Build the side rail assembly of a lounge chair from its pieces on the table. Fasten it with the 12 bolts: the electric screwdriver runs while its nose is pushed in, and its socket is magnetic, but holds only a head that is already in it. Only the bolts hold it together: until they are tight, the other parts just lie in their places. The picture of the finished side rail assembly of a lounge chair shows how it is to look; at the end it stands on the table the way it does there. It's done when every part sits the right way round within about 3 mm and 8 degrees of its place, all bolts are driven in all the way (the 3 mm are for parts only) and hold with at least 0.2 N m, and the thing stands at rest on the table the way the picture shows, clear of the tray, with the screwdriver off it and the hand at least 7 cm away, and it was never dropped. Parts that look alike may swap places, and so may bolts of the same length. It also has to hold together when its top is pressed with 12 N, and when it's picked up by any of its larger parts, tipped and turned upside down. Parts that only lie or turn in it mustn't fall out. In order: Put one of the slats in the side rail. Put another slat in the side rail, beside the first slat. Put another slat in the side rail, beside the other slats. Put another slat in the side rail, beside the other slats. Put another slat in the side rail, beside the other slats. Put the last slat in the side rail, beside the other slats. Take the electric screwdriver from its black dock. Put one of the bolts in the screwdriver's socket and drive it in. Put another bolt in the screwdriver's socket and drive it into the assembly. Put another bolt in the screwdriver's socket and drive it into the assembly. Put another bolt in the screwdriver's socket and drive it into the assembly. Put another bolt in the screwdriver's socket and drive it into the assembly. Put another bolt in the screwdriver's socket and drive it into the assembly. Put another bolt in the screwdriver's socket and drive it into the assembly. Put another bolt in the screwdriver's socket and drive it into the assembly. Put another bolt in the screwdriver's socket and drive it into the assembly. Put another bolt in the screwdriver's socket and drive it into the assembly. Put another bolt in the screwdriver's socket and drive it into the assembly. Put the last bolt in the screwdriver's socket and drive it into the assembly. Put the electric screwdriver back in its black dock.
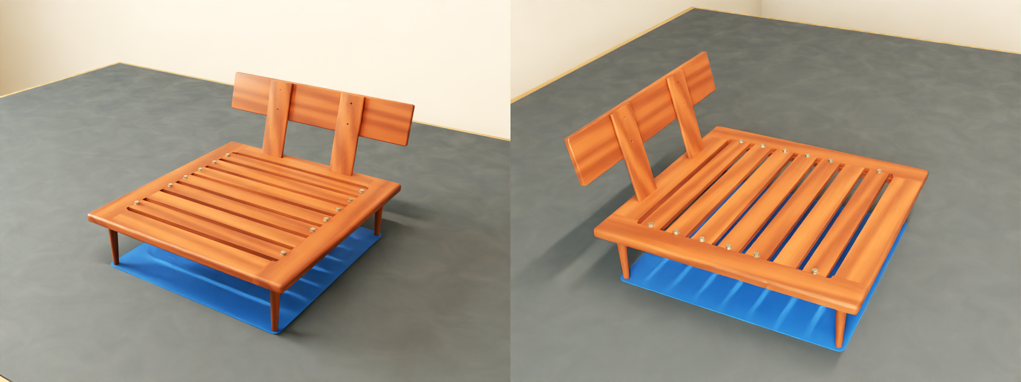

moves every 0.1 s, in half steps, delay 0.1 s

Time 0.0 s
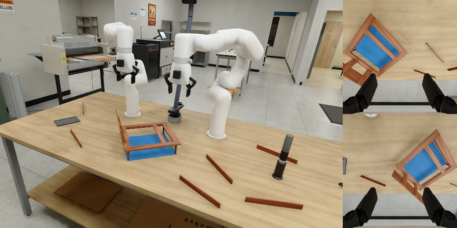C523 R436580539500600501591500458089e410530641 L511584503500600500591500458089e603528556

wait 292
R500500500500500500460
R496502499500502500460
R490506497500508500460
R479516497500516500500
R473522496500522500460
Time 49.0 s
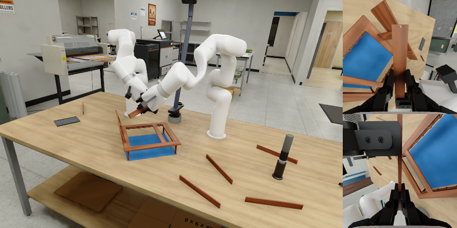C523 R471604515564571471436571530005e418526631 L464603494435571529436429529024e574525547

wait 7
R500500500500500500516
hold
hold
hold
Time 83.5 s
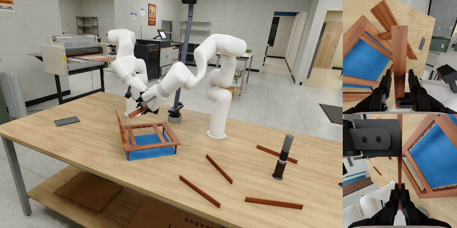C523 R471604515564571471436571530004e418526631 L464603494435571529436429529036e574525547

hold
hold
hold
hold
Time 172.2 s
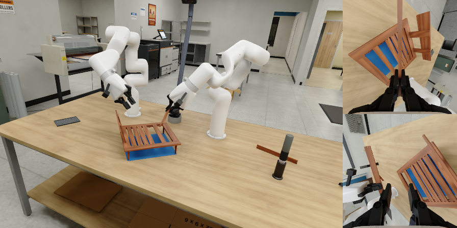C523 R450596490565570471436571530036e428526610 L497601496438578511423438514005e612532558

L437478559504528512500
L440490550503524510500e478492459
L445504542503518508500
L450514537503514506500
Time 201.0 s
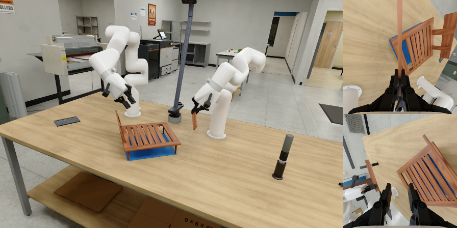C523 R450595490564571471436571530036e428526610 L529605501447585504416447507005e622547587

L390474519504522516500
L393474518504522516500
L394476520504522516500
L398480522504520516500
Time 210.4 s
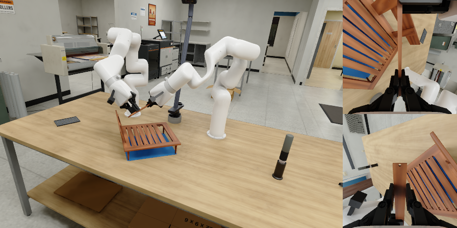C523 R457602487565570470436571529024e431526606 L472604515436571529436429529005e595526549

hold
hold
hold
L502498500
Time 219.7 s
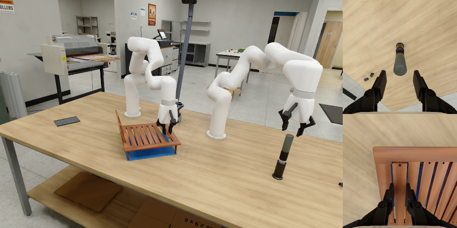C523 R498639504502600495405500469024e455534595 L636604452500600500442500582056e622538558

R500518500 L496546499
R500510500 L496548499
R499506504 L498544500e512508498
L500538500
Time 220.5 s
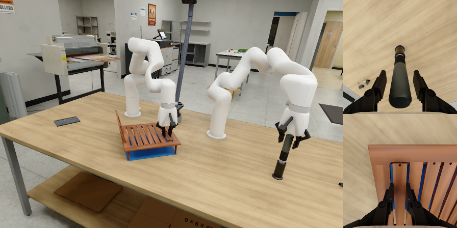C523 R498643505502600495405500469024e456535594 L635619452500600500442500582056e625539557

R500502498502500502500
hold
hold
hold
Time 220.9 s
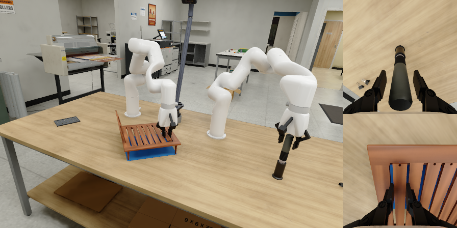C523 R498643505501600497405500469024e457536593 L635619452500600500442500582056e625540557

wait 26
R500502502
R501502504500500498500
hold
hold
hold
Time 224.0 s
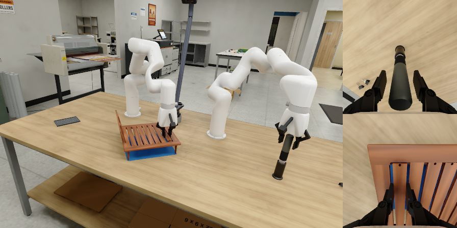C523 R498643505502600496405501469024e457536593 L635619452500600500442500582056e625540557

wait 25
R500502502500500500514 L500500500500500500460
R500502502500500500512 L500500500500500500460
L500500500500500500460
hold
L500500500500500500460
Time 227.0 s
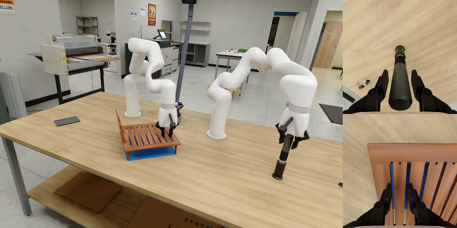C523 R498644505502600497405501468037e457536593 L635619452500600500442500582043e625540557

L500500500500500500461
hold
hold
hold
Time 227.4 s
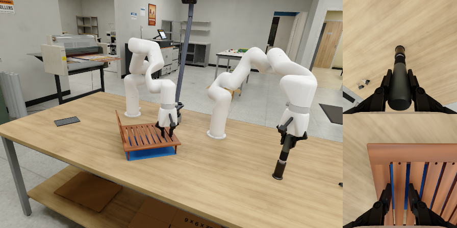C523 R498644505502600496405501469036e457536593 L635619452500600500442500582032e625540557

hold
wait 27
R500498500 L500498500
R500494500 L500494500
R500486502500500500473 L500486500
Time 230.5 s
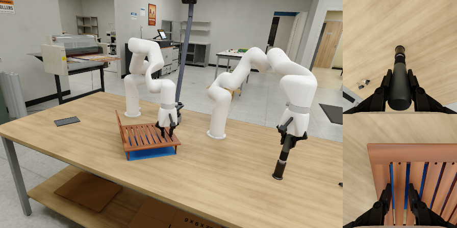C523 R498643505502600496405501469036e457536593 L635619452500600500442500582032e625540557

R498476502 L500474500
R495464505 L500460498
R489454506502500500500 L500448498
R481440509 L498436500
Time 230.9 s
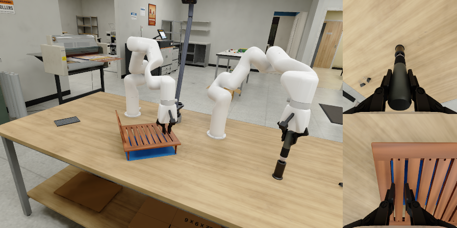C523 R497637506502600496405501469015e455534595 L635613452500600500442500582032e624539558

R471428510502498502500 L498428502
R463422513502496502500 L494426503
R458416518504496501500 L484424504e490494501
R450420521504498501500 L471434508
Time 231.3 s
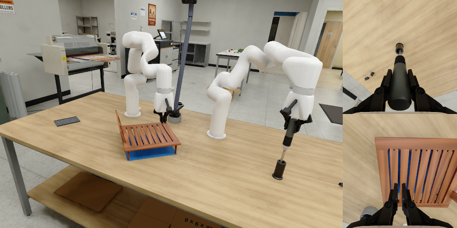C523 R491621509502600497406501467008e447529601 L634598453500600499442500582032e621537559

R445426524504496503500 L459446511
R435436525506496503500 L442456518
R431450525506494503500 L427468526
R429470528506494503500 L415478531
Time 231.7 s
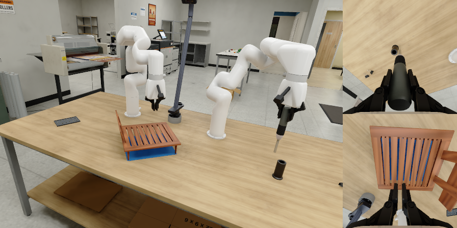C523 R478606514501600500407501464008e436526609 L623587456500600499443500582032e618536561

R421484529506494503500 L404484533e501504524
R415496529508494503500 L402486533
R412508534508494503500e457500528 L402486537
R404516535506494503500 L400484538
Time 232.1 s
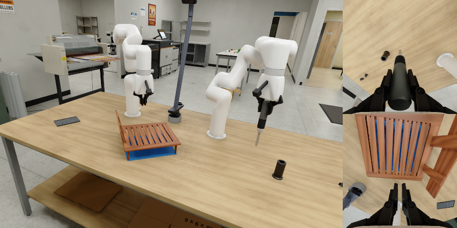C523 R461603520499600505409501459008e428525616 L603584463500600499442500582032e618536567

R400518536506492503500 L398484536
R404518535506492503500 L402484533e498498500
R402520535507492505500 L402482533
R406520537507492505500 L402482533
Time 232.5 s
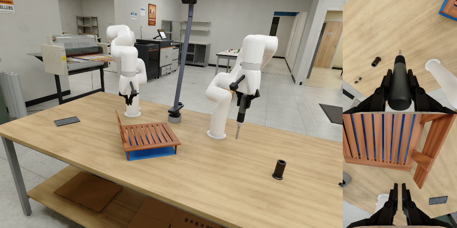C523 R439607528496599509411501454008e418525624 L581581471500600500442500582032e617536569

R408518536506494503500 L401484531
R402520537506494503500e474508530 L400488534
R402520535507492505500 L404488533
R404520533507492505500 L403488531e483488480
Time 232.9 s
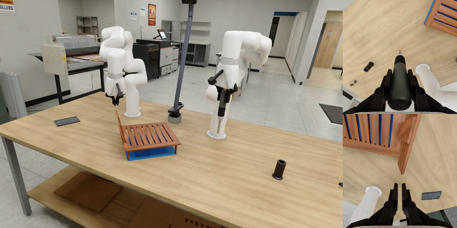C523 R418612536493599514414501449008e413527631 L559578478500600500442500582032e614534568

R409518532505494505500 L403488527
R410518534505494505500 L399490530
R410518538505492505500e489508522 L401492531
R405520543506492503500 L404490533
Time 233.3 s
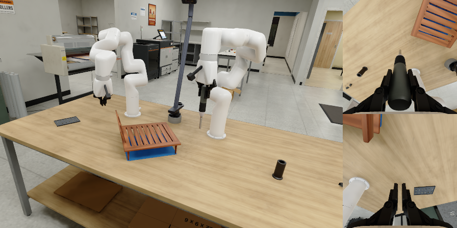C523 R398616543489598517417501445008e410529636 L537576485500600500442500582032e608531563

R401520542506494503500 L400488536
R404520537505494505500e497502508 L402486535
R404522537505492505500 L402486535
R404522537505492505500 L402486535
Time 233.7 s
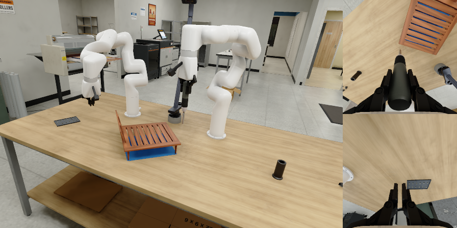C523 R376620552486597521419501441008e409530639 L515574493500600500443500582032e599527559

R404520535505492505500 L400488536
R404522535505494505500e502496482 L400490536
R407528533505494505500 L400490536
R413538530505492505500 L408490534
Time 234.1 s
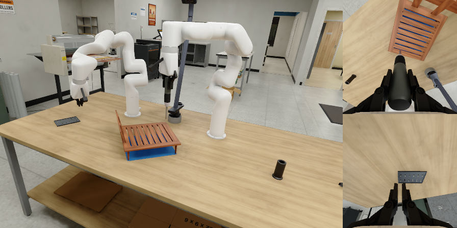C523 R355626560482595524423501437008e410529636 L493572501500600500442500582032e586525554

R417548529505492505500e512490438 L415490531
R419554529503494506500e499494436 L423490530
R432550521501496506500e461510477 L445494524
R438554518501496506500 L457492514
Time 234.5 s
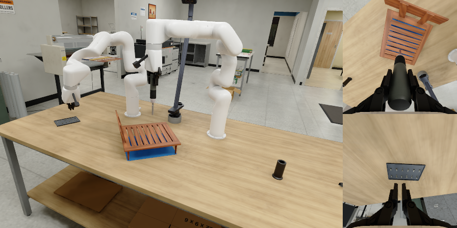C523 R338636566478594526426501433008e411527624 L476570507500600500443500582032e573525550

R448564521501496504500 L467496510
R462562515501496504500 L477496507
R467558512503496504500 L486496502
R476548503
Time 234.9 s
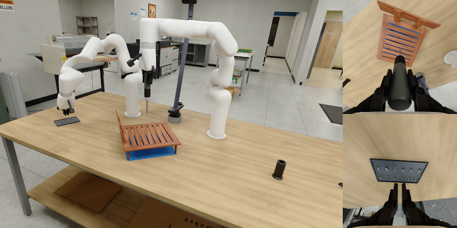C523 R327649571476593527427501431008e395534627 L469570509500600500443500582032e566526548

R488536498
R494528499
R499518496
R500512498
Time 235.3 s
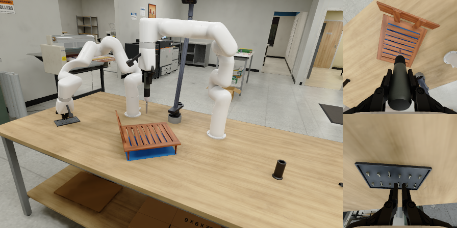C523 R324656571474593527428501430008e387539628 L469570509500600500443500582032e566526548

R500504498
hold
hold
hold
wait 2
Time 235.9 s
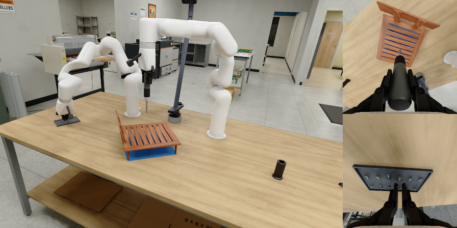C523 R324657571474593527428500430008e386539628 L469570509500600500443500582032e566526548

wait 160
R500504500500502500500
R498508502500506500500
R497512504500508500500
R495512505500506500500
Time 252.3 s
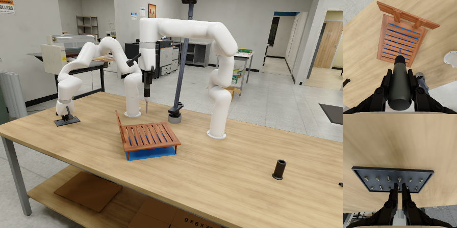C523 R324658571475593528426500432008e385540628 L469570509500600500443500582032e566526548

R496510503500504500500
R498508502
R500508502
R502506502
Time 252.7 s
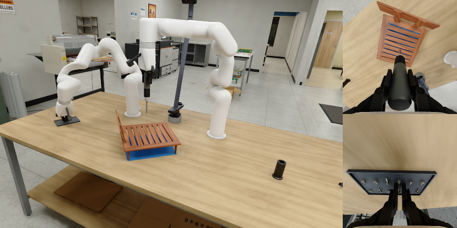C523 R323660572476593528425500434008e383542628 L469570509500600500443500582032e566526548

R502504500
R502504500
hold
R502506500
Re501498494
hold
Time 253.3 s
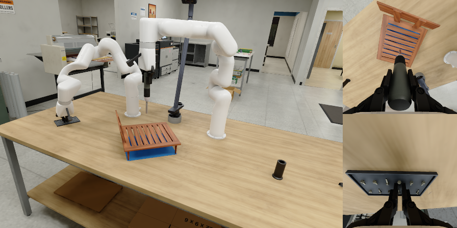C523 R323661572475593528425500434008e383542628 L469570509500600500443500582032e566526548

hold
hold
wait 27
R502506500500500500495
L498494498502498502500
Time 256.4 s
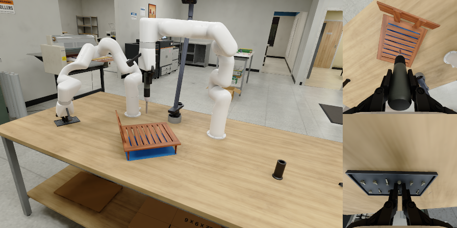C523 R323661572475593529425500434008e383541627 L469570509500600500443500582032e566526548

L492490497502496502500
R502500500 L485486492504494503500
L477486491507490507500
R500504502 L470486484510486511500
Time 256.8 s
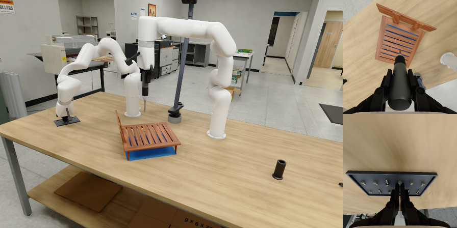C523 R323661572476593529425500434002e383541627 L467568508497600503440496580032e564527547

L459490483512484513500
L451496480514480516500
L447500481515478520500
L448504485513478520500
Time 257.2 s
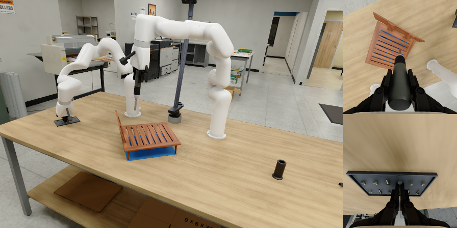C523 R323661572475593528425500434002e383541627 L457566505486598511430482570032e559528544

R500502502 L446510485513476520500
R500498502 L446516485513476522500
R500494500 L445514483511476523500
R498484498 L445514483509476523500
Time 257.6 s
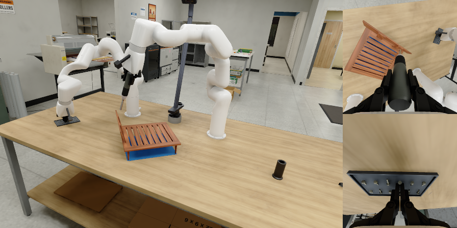C523 R324661572476593529424500434002e383541627 L445569501468593516424465554032e557529542

R500472498 L446516485509478523500
R502466498498500498500 L446522489507478523500
R507466493497498496500 L449530495507478523500
R514466482495494495500 L452536500505480522500
